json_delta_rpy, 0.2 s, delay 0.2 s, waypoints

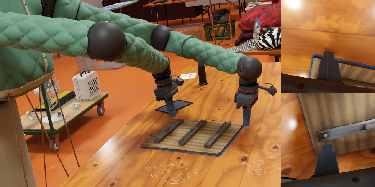R 611 228 51, 14 -3 -99, -14 -99 1, 0. L 912 192 28, -13 3 -99, -15 -99 -1, 0. Camera 1190 -1274 635, -41 87 -29, 91 38 -15

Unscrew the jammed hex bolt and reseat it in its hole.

{"right": {"position": {"x": 0.2, "y": 0.0, "z": -0.4}, "rotation": {"roll": 0.1, "pitch": 0.0, "yaw": 0.5}}, "left": {"position": {"x": 0.0, "y": 0.1, "z": -8.4}, "rotation": {"roll": 0.0, "pitch": 0.0, "yaw": 0.7}}}
